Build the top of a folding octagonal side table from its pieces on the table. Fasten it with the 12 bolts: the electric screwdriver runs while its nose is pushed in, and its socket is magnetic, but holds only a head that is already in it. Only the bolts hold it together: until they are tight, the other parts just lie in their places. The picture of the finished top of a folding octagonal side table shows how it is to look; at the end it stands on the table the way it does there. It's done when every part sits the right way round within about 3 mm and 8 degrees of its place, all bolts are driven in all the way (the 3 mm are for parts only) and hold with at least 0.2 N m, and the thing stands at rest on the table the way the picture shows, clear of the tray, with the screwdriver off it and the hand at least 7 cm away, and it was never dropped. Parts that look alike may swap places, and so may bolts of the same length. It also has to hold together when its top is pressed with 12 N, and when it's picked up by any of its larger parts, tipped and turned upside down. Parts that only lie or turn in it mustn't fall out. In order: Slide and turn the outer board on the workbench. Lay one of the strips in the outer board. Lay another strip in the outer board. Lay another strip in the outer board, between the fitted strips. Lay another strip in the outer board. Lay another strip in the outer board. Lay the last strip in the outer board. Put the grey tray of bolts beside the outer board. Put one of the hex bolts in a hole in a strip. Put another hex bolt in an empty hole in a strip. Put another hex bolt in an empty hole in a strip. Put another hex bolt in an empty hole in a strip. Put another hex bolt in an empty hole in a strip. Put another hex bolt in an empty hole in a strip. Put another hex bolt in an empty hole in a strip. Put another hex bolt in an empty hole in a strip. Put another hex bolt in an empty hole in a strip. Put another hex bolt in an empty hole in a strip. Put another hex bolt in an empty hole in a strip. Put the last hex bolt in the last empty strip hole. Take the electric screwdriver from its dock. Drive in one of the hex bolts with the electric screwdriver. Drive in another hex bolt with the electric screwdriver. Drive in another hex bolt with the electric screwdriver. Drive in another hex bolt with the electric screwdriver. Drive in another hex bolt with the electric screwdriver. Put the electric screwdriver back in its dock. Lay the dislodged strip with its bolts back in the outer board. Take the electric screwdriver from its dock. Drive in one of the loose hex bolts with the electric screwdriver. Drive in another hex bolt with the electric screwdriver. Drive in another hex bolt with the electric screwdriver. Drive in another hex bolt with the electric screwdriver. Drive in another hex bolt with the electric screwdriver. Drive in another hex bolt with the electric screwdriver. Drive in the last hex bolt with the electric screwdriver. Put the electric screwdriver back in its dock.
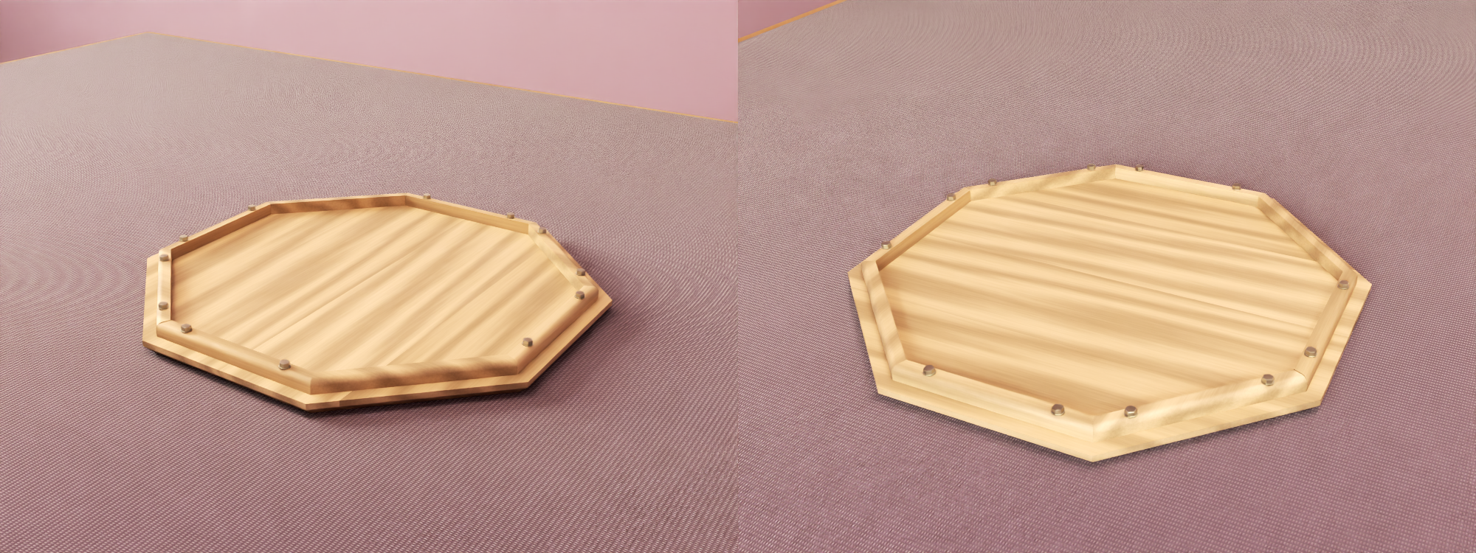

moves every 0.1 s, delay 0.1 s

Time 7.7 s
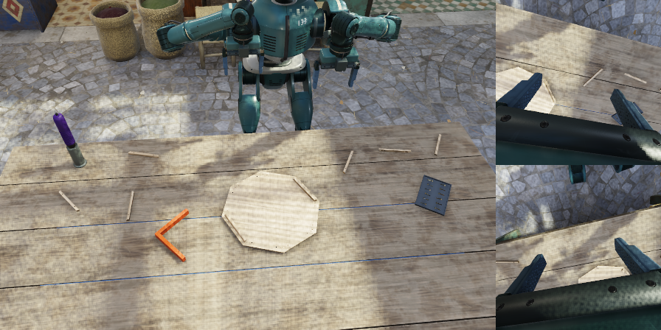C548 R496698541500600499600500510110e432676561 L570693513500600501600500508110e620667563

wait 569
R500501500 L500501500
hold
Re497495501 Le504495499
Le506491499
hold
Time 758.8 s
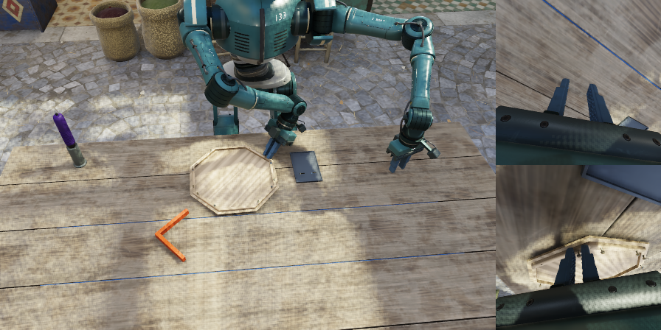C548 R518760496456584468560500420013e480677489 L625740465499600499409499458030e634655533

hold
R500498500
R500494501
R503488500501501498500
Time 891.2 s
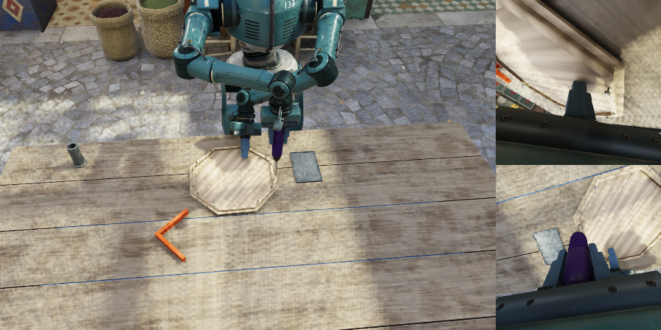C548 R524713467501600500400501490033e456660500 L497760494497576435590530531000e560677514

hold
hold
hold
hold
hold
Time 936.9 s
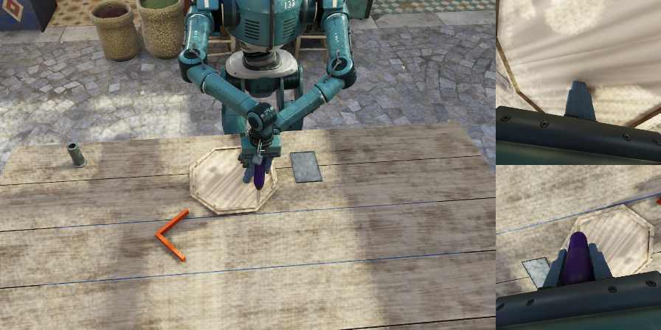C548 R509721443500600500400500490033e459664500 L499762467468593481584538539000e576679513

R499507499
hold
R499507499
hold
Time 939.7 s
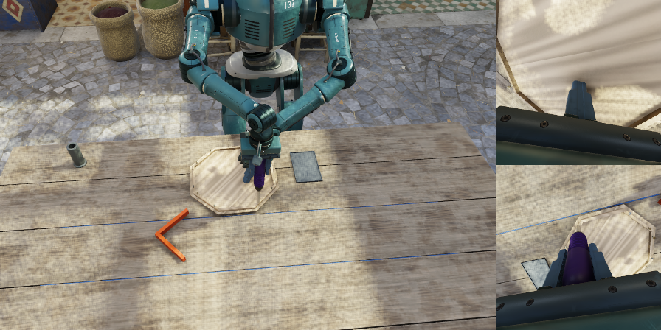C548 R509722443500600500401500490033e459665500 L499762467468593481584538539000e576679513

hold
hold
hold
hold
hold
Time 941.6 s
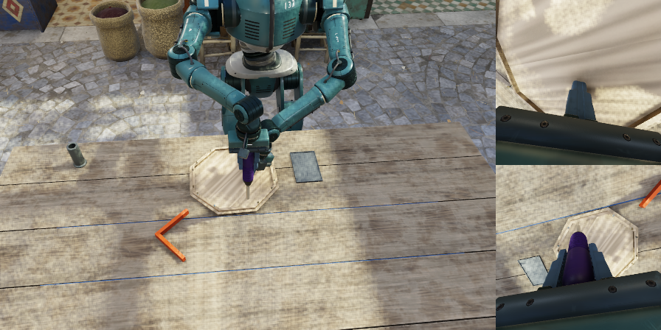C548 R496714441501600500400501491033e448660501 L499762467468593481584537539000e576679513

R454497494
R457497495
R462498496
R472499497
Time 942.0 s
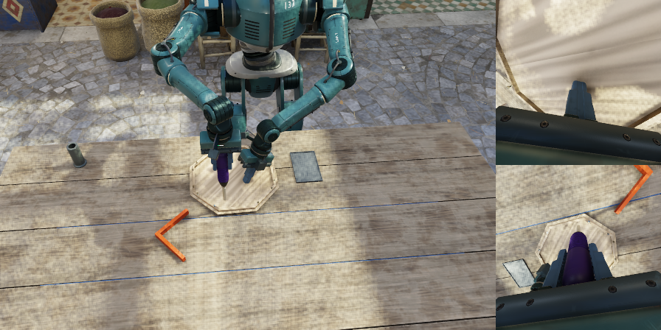C548 R476713439501600500400501491033e437660503 L499762467468593481584537539000e576679513

R482500498
R491500499
hold
hold
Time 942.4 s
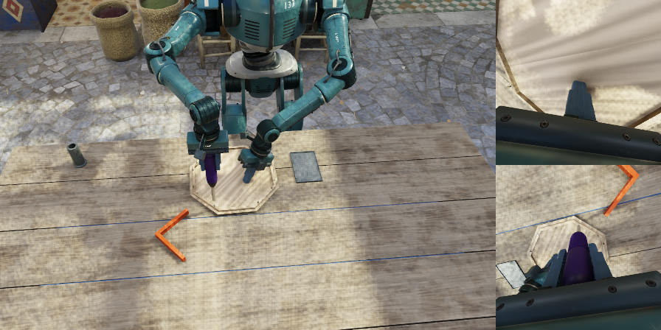C548 R473713439501600500400501490033e434660504 L499762467468593481584537539000e576679513

hold
hold
hold
hold
hold
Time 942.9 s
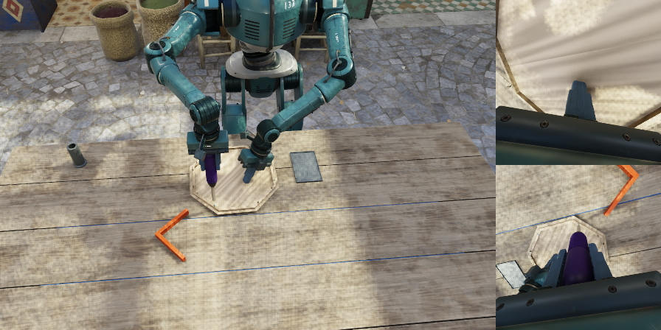C548 R473713439501600500400500490033e434660504 L499762467468593481584537539000e576679513

hold
hold
hold
hold
hold
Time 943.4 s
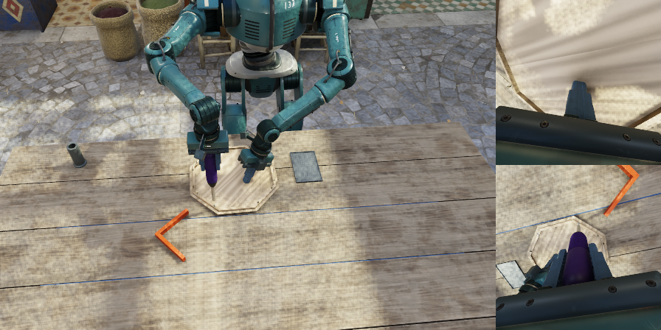C548 R473713439501600500400501490033e434660504 L499762467468593481584537539000e576679513

hold
hold
hold
hold
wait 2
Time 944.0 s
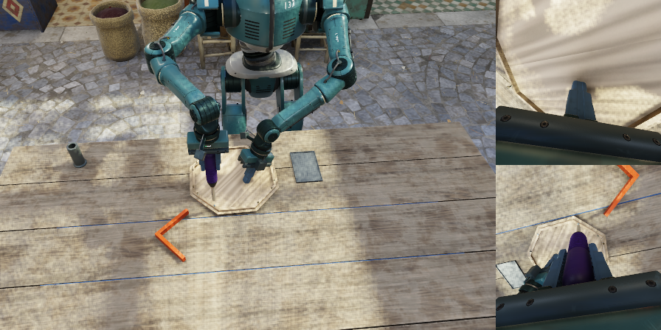C548 R473713439501600500400501490033e434660504 L499762467468593481584537539000e576679513

hold
hold
hold
hold
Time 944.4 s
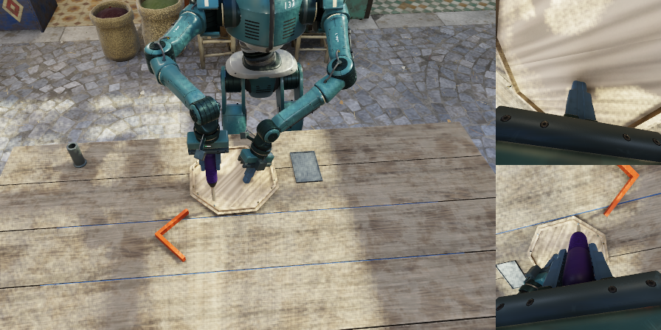C548 R473713439501600500400501490033e434660504 L499762467468593481584537539000e576679513

hold
hold
hold
hold
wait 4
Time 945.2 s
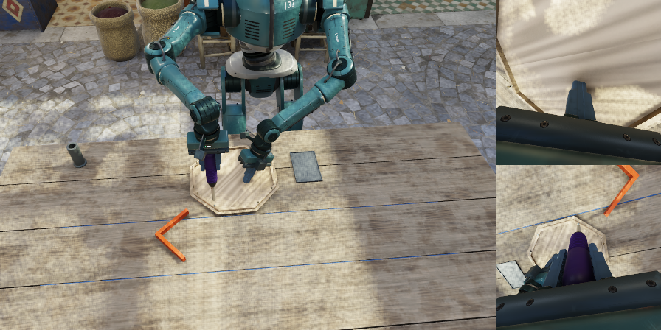C548 R473713439501600500400501490033e434660504 L499762467468593481584537539000e576679513

hold
hold
hold
hold
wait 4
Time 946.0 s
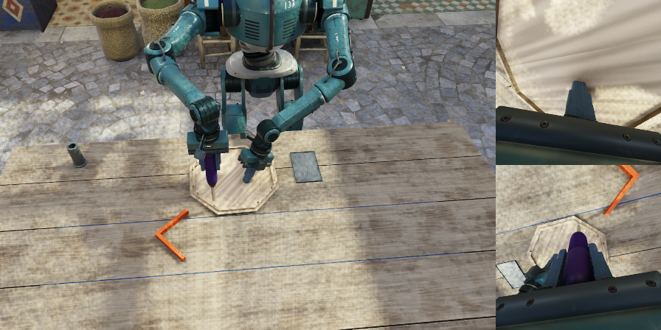C548 R473713439501600500400501490033e434660504 L499762467468593481584537539000e576679513

hold
hold
hold
hold
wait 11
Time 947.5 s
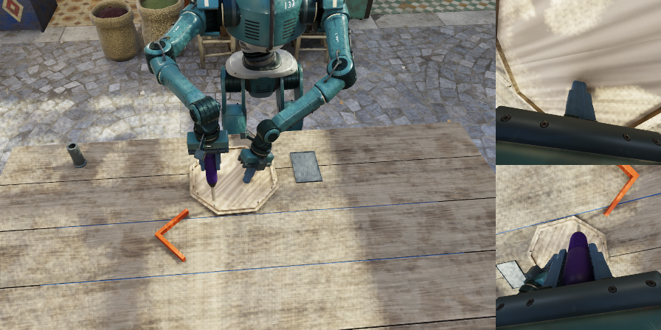C548 R473713439501600500400501490033e434660504 L499762467468593481584537539000e576679513

hold
hold
hold
hold
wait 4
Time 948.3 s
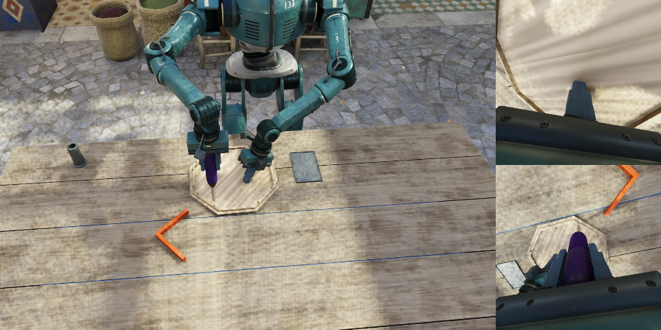C548 R473713439501600500400501490033e434660504 L499762467468593481584537539000e576679513

hold
hold
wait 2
R500502499
R499507499
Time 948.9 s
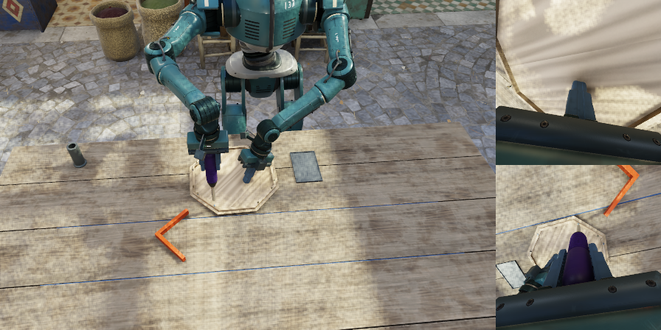C548 R473713439501600500400501490033e434660504 L499762467468593481584537539000e576679513

R499512499
R500514499
R500512499
R501509499
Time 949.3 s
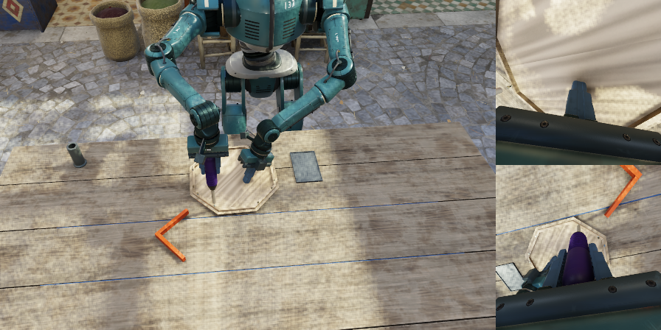C548 R473719439501600500400501491033e435663504 L499762467468593481584537539000e576679513

R500506499
R500505499
R500508499
R499509499
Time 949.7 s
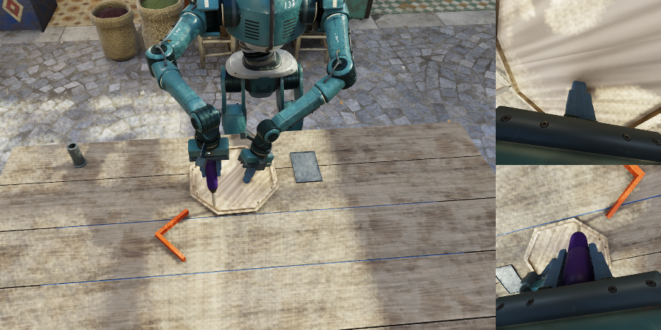C548 R473720439500600500400500491033e435663504 L499762467467593481584538539000e576679513

R499509500
R500508500
hold
hold
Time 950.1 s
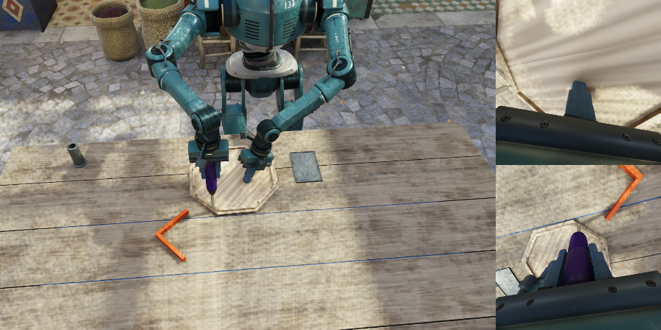C548 R473721438499600498400499491033e435664504 L499762467467593481584538539000e576679513

R501507502
hold
hold
hold
hold
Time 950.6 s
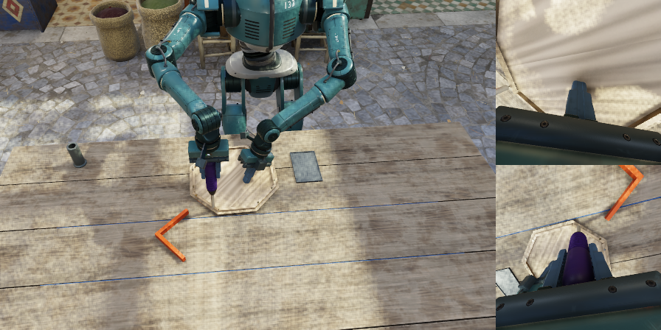C548 R473721438499600498400499491033e435664504 L499762467467593481584538539000e576679513

hold
R501507501
hold
R502508502
R502508502
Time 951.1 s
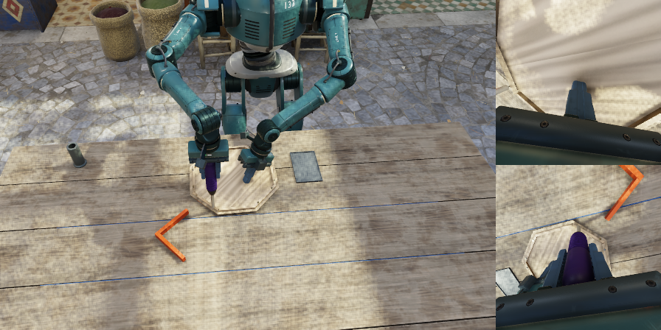C548 R473721438499600498400499491033e435664504 L499762467467593481584538539000e576679513

hold
hold
hold
hold
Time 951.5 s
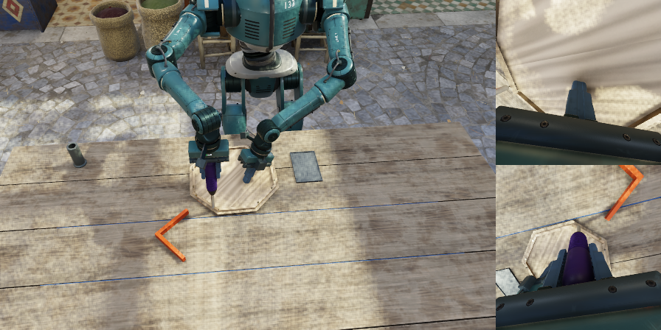C548 R473721438499600498400499491033e435664504 L499762467467593481584538539000e576679513

R501509501
hold
R502509502
hold
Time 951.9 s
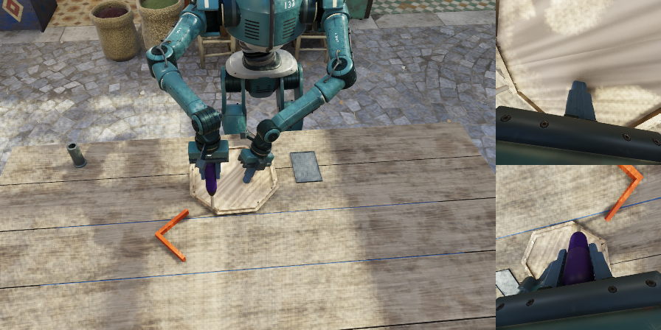C548 R473722438499600497400498491033e435664504 L499762467468593481584538539000e576679513

R502507503
R502508503
hold
hold
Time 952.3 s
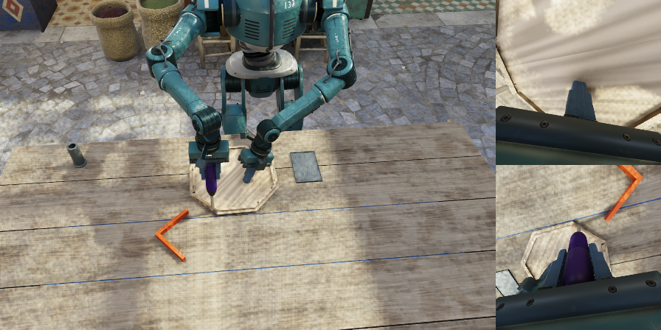C548 R473722438498600497400498491033e435664504 L499762467468593481584538539000e576679513

hold
hold
R502509503
hold
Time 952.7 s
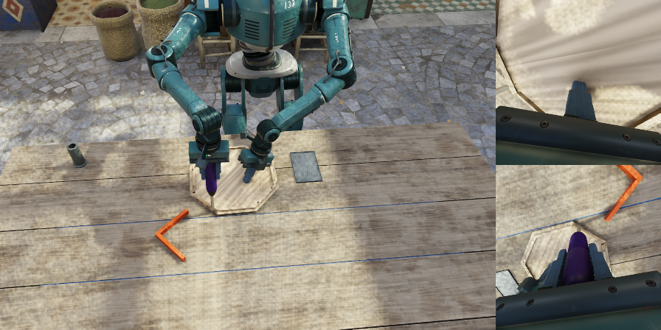C548 R473722438498600497400498491033e435664504 L499762467467593481584538539000e576679513

R502510503
hold
hold
hold
hold
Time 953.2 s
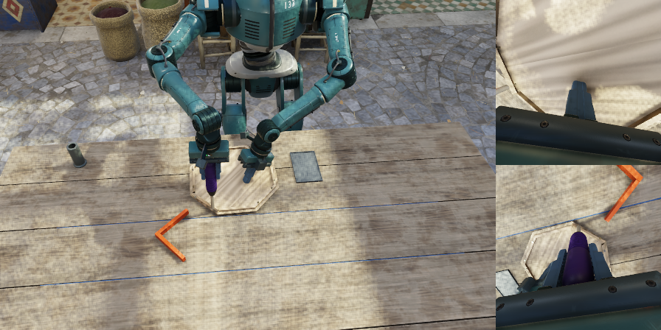C548 R473722438498600497400498491033e435664504 L499762467467593481584538539000e576679513

hold
hold
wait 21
R501510503
hold
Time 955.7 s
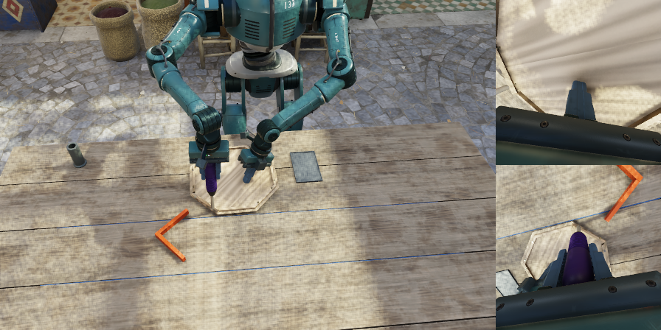C548 R473722438498600497400498491033e435664504 L499762467467593481584538539000e576679513

hold
hold
hold
hold
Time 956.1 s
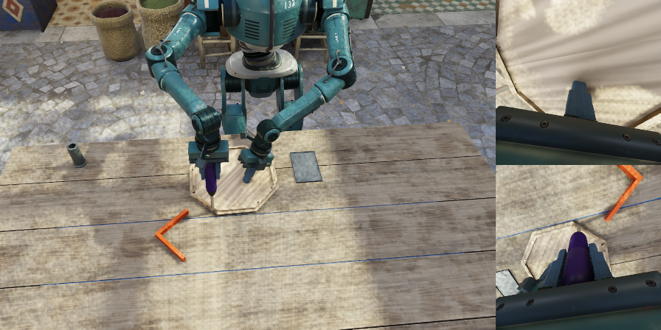C548 R473722438499600497400498491033e435664504 L499762467467593481584538539000e576679513

hold
R502510503
hold
hold
R503510503
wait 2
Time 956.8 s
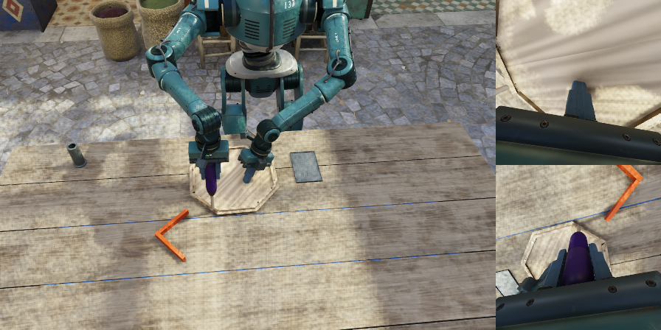C548 R473722438498600497400498491033e435664504 L499762467468593481584538539000e576679513

hold
hold
hold
hold
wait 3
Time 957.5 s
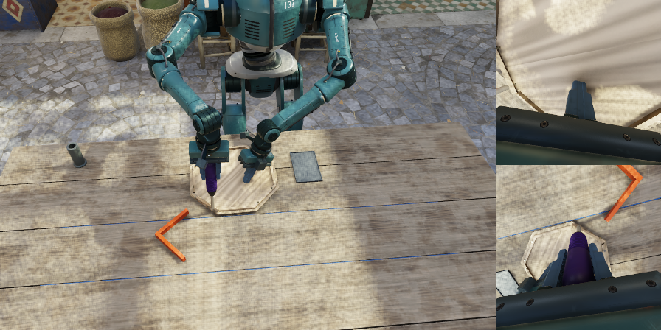C548 R473722438498600497400498491033e435664504 L499762467467593481584538539000e576679513

hold
hold
hold
hold
hold
hold
hold
R502510503
hold
hold
hold
hold
R502511503
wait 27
R502511502
hold
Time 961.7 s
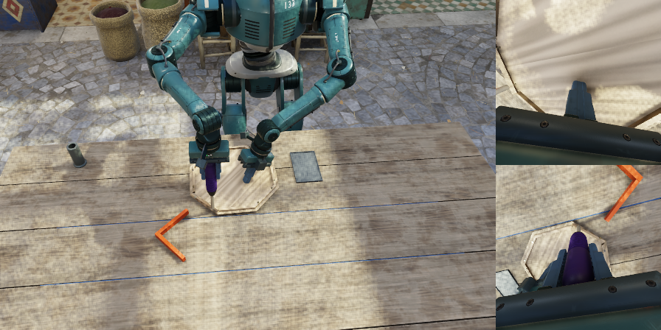C548 R473722438498600497400498491033e435664504 L499762467467593481584538539000e576679513

R502511503
hold
hold
R501512503
hold
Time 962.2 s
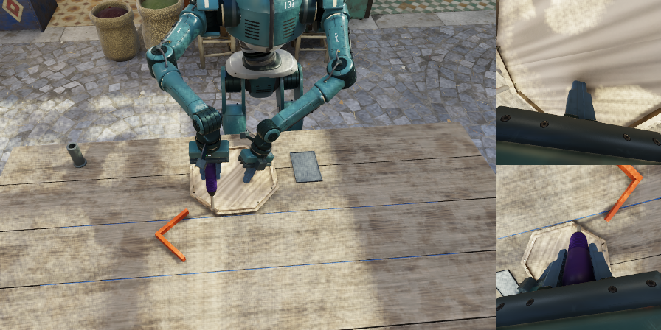C548 R473722438498600497400498491033e435664504 L499762467467593481584538539000e576679513

hold
R502512503
hold
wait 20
R502511503
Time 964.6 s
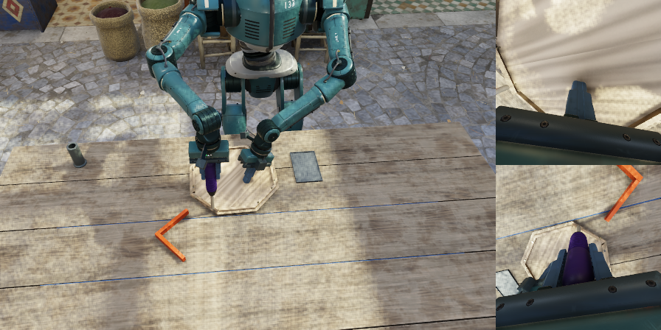C548 R473722438498600497400498491033e435664504 L499762467467593481584538539000e576679513

R502508503
R502502503
R502492503
R502482504
R501479503
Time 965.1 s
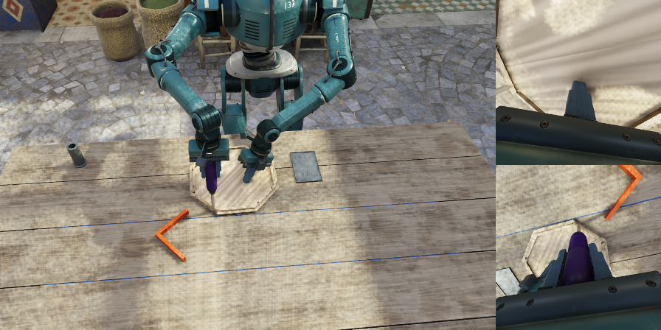C548 R473717439501600500400501490033e435663504 L499762467468593481584537539000e576679513

R499481500
R499490500
R500496499
hold
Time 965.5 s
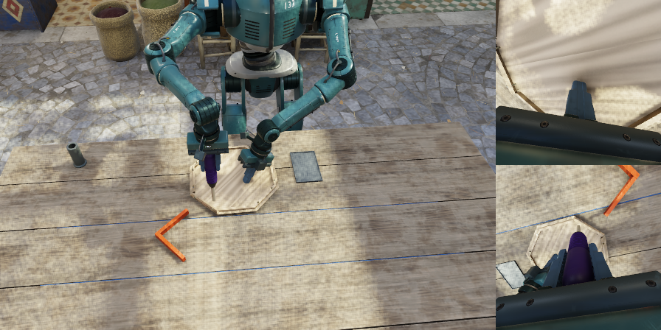C548 R473713439501600500400501490033e434660504 L499762467468593481584537539000e576679513

hold
hold
hold
hold
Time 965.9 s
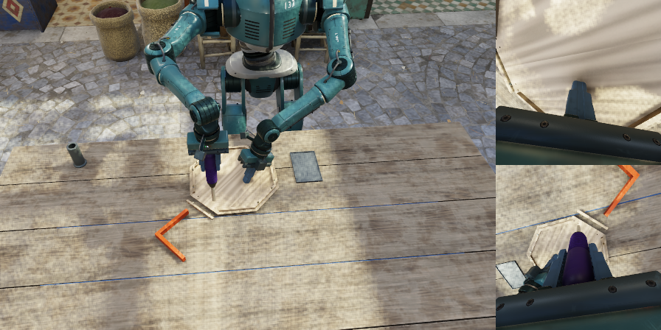C548 R473713439501600500400501490033e434660504 L499762467468593481584537539000e576679513

hold
hold
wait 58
R500501499
R500505499
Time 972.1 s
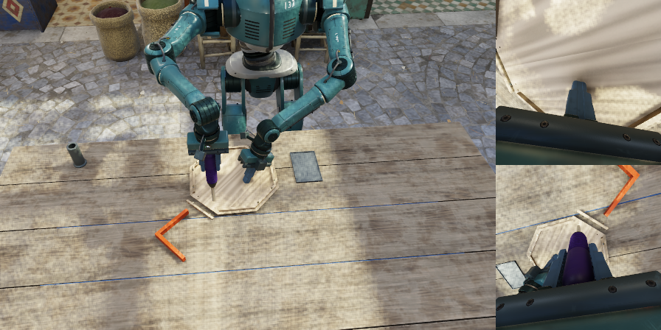C548 R473713439501600500400501490033e434661504 L499762467468593481584537539000e576679513

R500510499
R499513499
R499512500
R500509500
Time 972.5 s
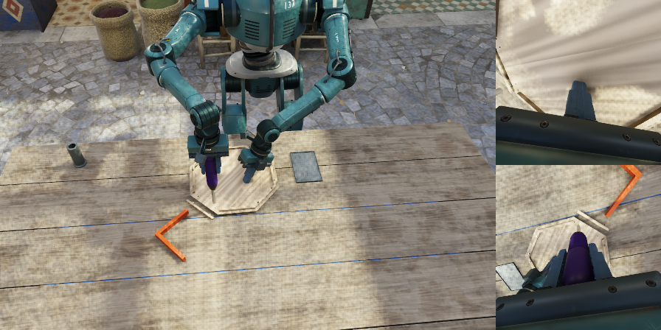C548 R473718439501600500400501490033e434663504 L499762467468593481584537539000e576679513

R500506499
R500506499
R500506499
R500506499
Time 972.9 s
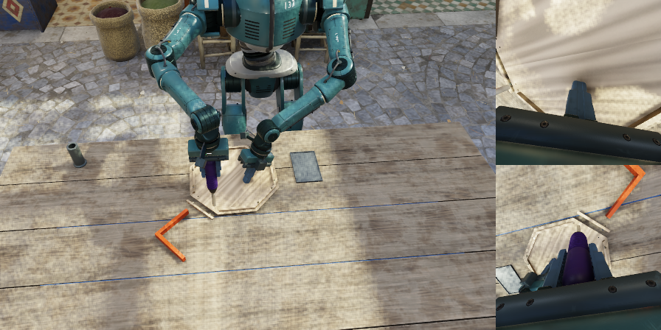C548 R473721439501600500400500491033e435664504 L499762467468593481584537539000e576679513

R500504499
hold
hold
R500500500
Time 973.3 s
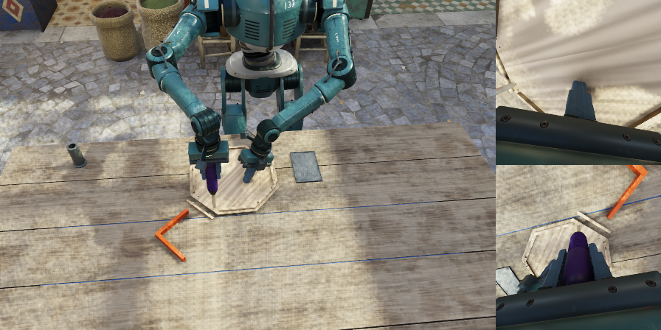C548 R473723439500600500400500490033e435665504 L499762467468593481584537539000e576679513

hold
R500500499
hold
R500500499
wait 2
R500500500
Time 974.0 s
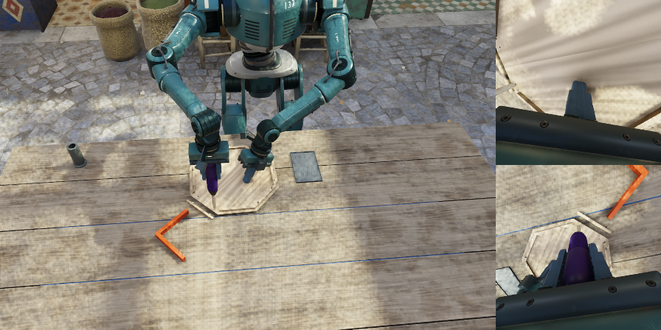C548 R473723439501600500400501490033e435665504 L499762467468593481584537539000e576679513

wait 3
R500500500
hold
hold
R500500499
hold
R500500500
R500500500
hold
hold
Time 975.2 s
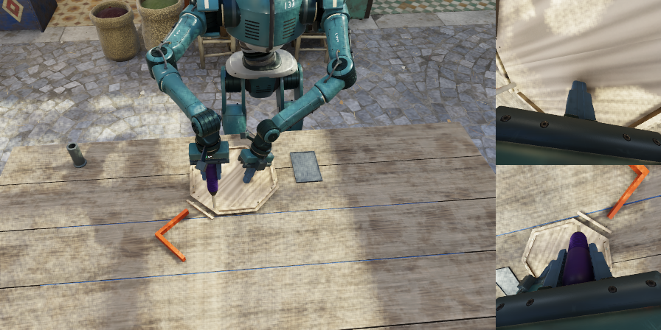C548 R473724439501600500400501490033e435665504 L499762467468593481584537539000e576679513

R500500499
hold
R500500499
R500500499
hold
R499500499
hold
R500501500
hold
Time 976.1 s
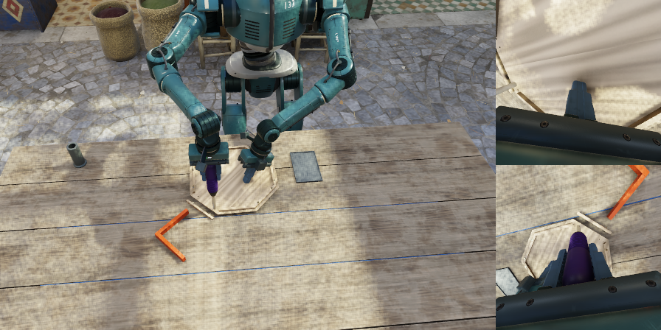C548 R473724439500600500400500490033e435665504 L499762467468593481584537539000e576679513

hold
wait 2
R500501499
hold
hold
